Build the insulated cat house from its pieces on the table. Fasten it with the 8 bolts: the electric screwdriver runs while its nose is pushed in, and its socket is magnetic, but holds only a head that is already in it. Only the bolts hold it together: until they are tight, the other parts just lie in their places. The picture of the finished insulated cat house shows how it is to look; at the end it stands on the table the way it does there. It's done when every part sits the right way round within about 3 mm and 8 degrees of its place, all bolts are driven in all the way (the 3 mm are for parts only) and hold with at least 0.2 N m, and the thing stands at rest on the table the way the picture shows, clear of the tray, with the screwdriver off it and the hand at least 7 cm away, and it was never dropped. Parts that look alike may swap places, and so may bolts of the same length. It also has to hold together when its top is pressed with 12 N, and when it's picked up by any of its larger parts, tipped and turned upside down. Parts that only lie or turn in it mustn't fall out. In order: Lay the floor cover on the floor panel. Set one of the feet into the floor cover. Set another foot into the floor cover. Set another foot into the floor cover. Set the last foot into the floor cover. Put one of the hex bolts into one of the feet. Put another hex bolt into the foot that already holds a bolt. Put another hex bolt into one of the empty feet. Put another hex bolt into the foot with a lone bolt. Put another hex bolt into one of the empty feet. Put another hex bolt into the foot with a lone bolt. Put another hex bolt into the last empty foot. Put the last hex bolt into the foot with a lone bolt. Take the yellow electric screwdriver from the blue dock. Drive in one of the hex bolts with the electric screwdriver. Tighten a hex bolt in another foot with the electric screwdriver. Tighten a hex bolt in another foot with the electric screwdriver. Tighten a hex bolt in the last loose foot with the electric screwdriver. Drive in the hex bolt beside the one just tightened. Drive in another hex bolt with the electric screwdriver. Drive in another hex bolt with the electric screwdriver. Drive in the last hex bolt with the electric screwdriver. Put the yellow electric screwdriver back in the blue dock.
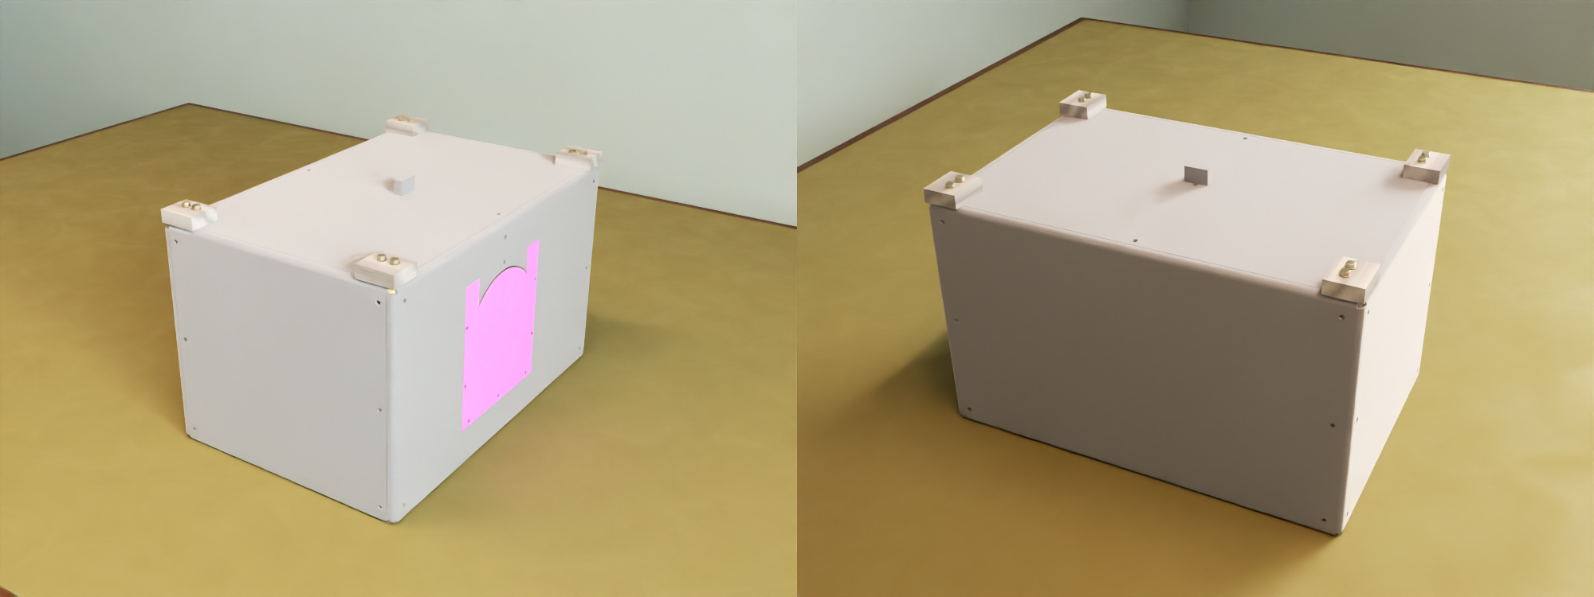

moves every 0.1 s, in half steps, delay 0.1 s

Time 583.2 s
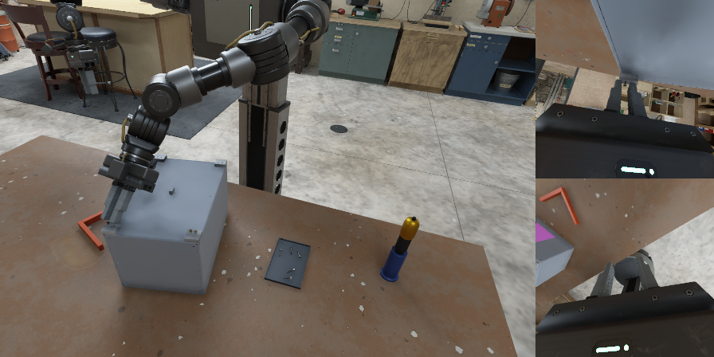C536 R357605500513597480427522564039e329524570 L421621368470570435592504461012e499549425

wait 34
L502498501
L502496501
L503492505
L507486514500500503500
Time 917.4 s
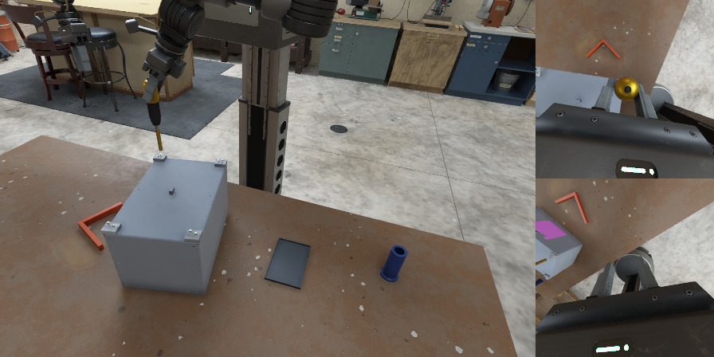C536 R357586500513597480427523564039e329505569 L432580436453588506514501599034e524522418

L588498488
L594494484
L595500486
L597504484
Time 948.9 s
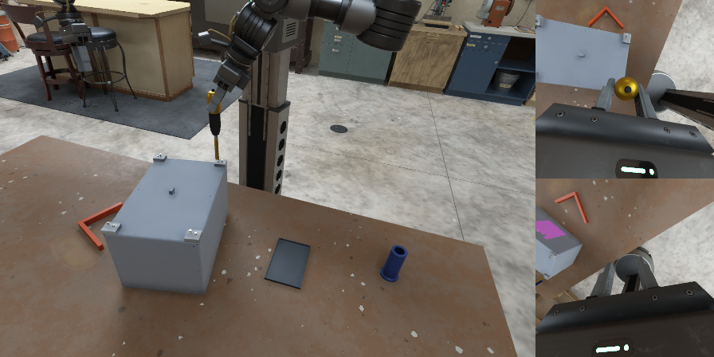C536 R357586500513597480427522564039e329507570 L468583433453588507514500599034e560527421

hold
hold
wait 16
L500500500
L500498500
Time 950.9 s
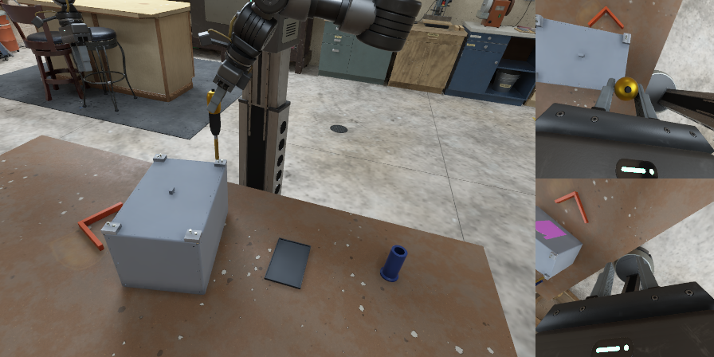C536 R357586500513597480427522564039e329507570 L468583433453588507514500599034e560527421

hold
L498496499
hold
hold
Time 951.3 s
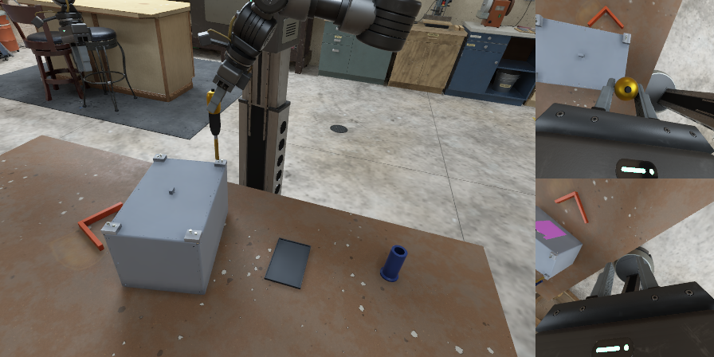C536 R357586500513597480427522564039e329507570 L468583433453588507514499599034e560527421

hold
L502500501
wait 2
L500500500
hold
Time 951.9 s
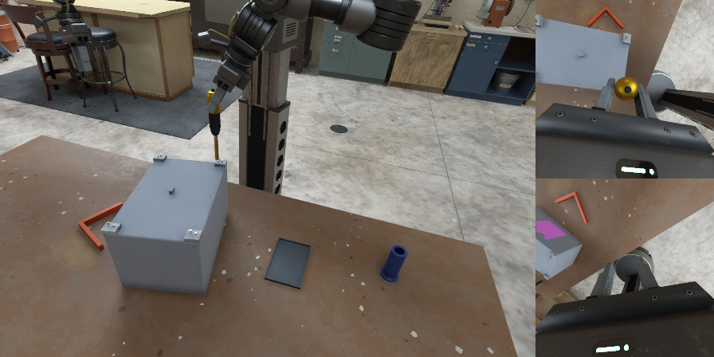C536 R357586500513597480427522564039e329507570 L468583433453588507514499599034e560527421

L500502503
L502498501
hold
hold
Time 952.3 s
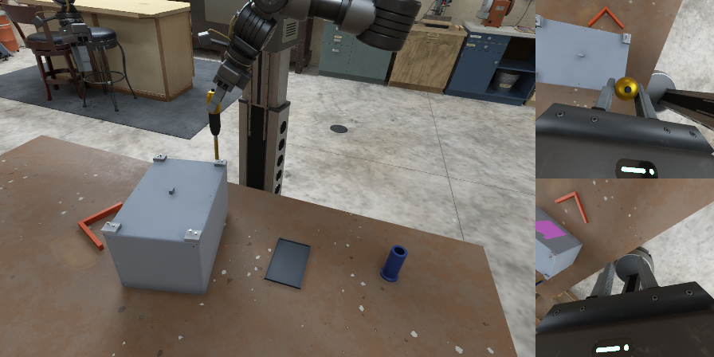C536 R357586500513597480427522564039e329507570 L468583433453588507514500599034e560527421

hold
hold
hold
hold
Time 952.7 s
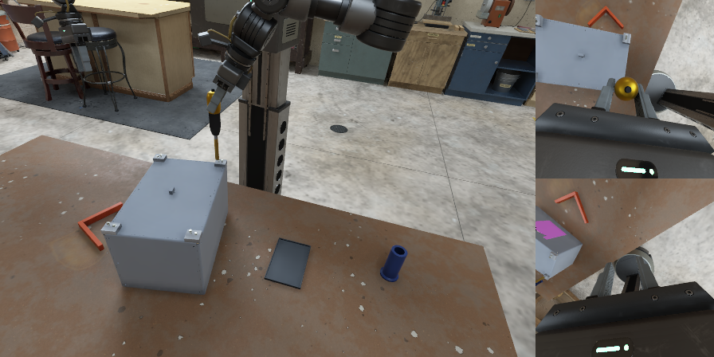C536 R357586500513597480427522564039e329507570 L468583433453588507514499599034e560527421

hold
hold
hold
hold
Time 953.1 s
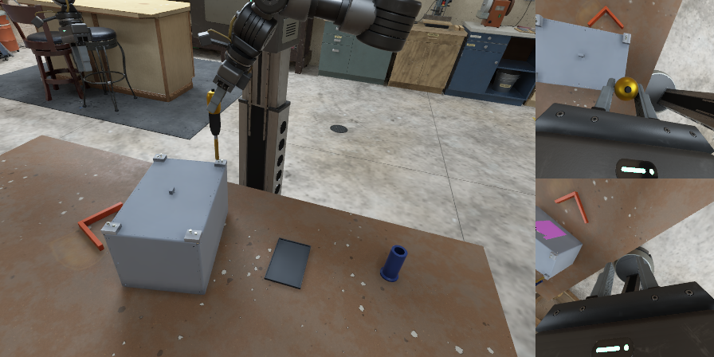C536 R357586500513597480427522564039e329507570 L468583433453588507514499599034e560527421

hold
hold
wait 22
L499498502500506500500
L500500503500522500500
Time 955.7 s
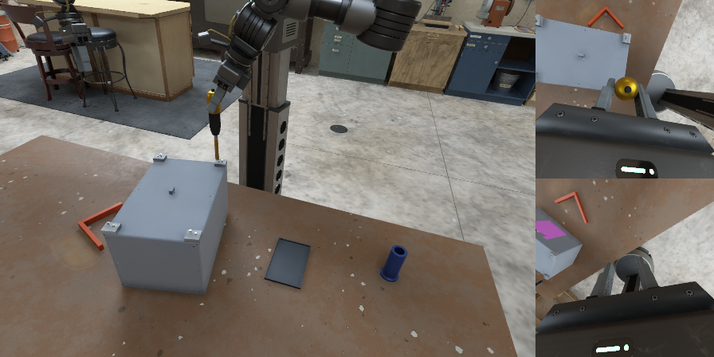C536 R357586500513597480427522564039e329507570 L468583433453588508516500599034e560527421

L500500503500534500500
L502500501500538500500
L500500503500538500500
L500502503500538500500e484480494
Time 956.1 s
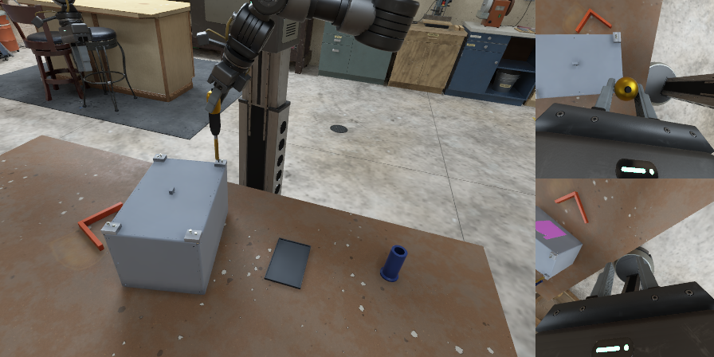C536 R357586500513597480427522564039e329507570 L468583433457588520541499591034e558527421

L500502503498524499500
L500502500498496499500
L501502498500472500500
L501500498500462500500e519500505
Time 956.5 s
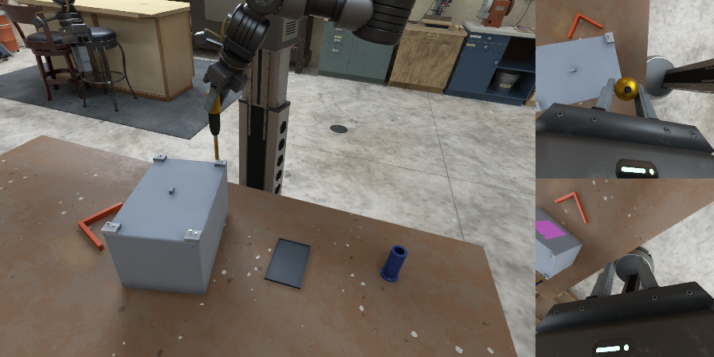C536 R357586500513597480427523564039e329507570 L468583434458588520542500591034e558525420

L501500498500460500500
L501500498500460500500
L500500497502466501500
L498500499502482501500
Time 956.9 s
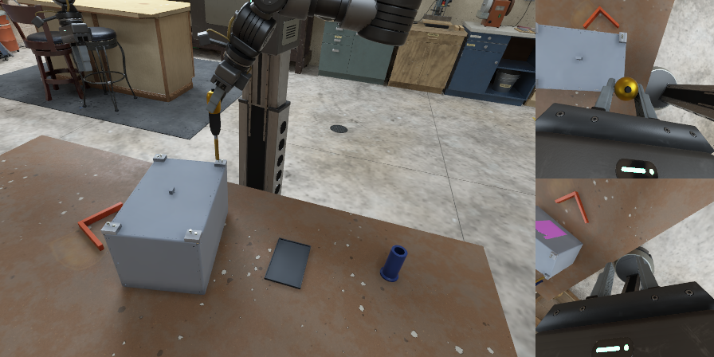C536 R357586500513597480427523564039e329508570 L468583433453588508517500599034e560525421

L500500500
hold
hold
hold
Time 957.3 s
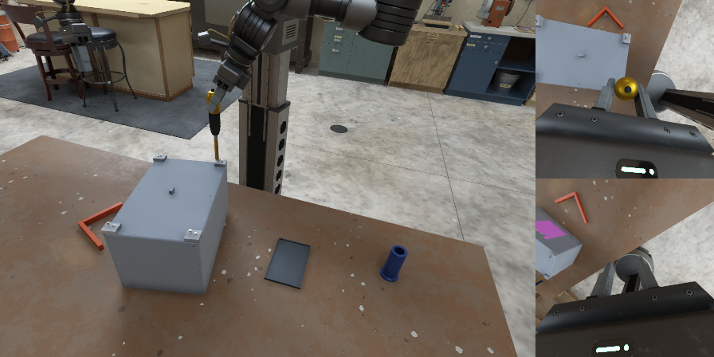C536 R357586500513597480427522564039e329508570 L468583433453588507515500599034e560525421

hold
hold
hold
hold
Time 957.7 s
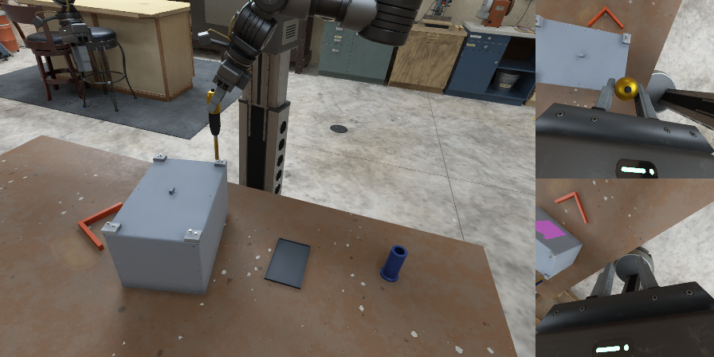C536 R357586500513597480427522564039e329508570 L468583433453588507515500599034e560525421

hold
hold
hold
hold
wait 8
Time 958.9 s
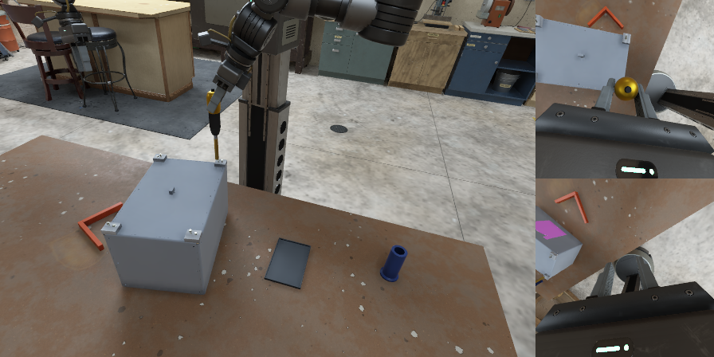C536 R357586500513597480427522564039e329508570 L468583433453588507515500599034e560525421

hold
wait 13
L500496500
hold
hold
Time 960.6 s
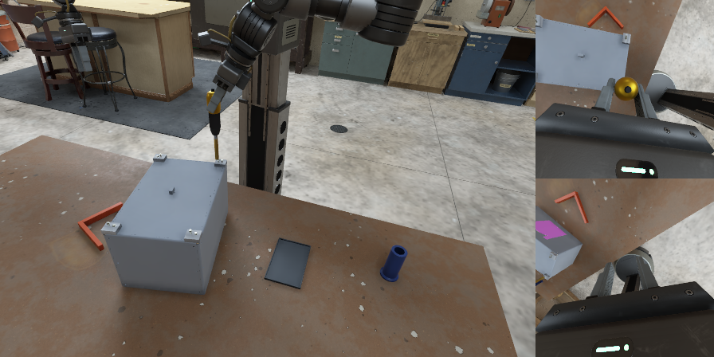C536 R357586500513597480427522564039e329508570 L468583433453588507515499599034e560525421

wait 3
L501500498
hold
L502500501
L500500503
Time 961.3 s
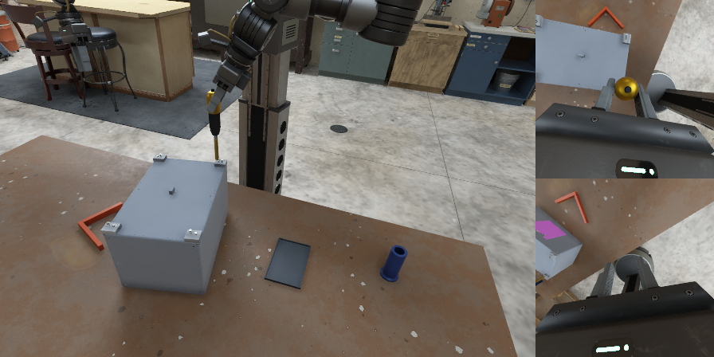C536 R357586500513597480427522564039e329508570 L468583433453588507515499599034e561525421

hold
L500498500
hold
hold
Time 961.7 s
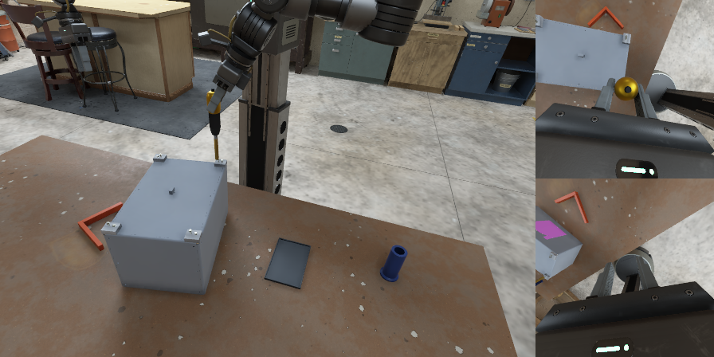C536 R357586500513597480427522564039e329508570 L468583433453588507515500599034e560525421

hold
hold
hold
hold
hold
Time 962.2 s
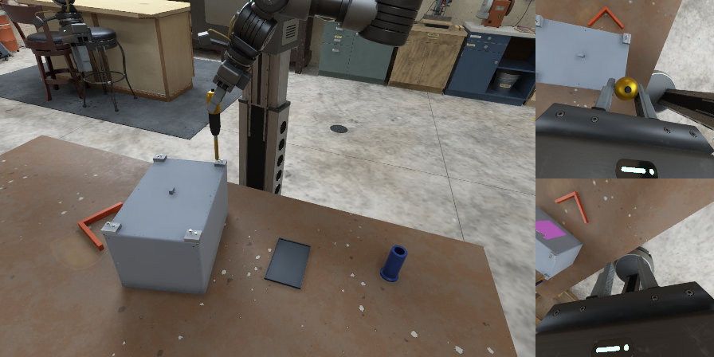C536 R357586500513597480427522564039e329508570 L468583433453588507515499599034e560525421

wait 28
L502498501500504500500
L500500503500518500500
L499500502500532500500
L500502503500538500500
L502502501500538500500
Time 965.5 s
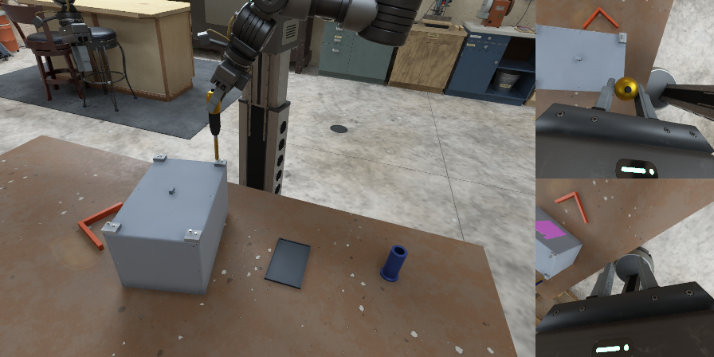C536 R357586500513597480427522564039e329508570 L468583433455588515530499595034e559525421

L502502501500538500500
L502502501500530500500
L500502500498502499500
L498502499497476500500
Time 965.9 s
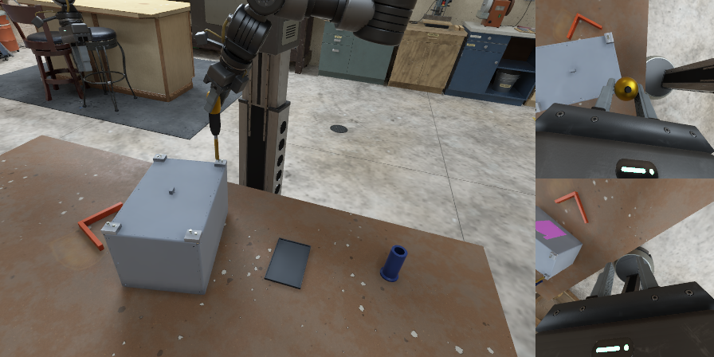C536 R357586500513597480427522564039e329508570 L468583434459588525550499586034e557524420

L501502498499462502500
L501502498500460500500
L501502498500460500500
L498502499500464500500
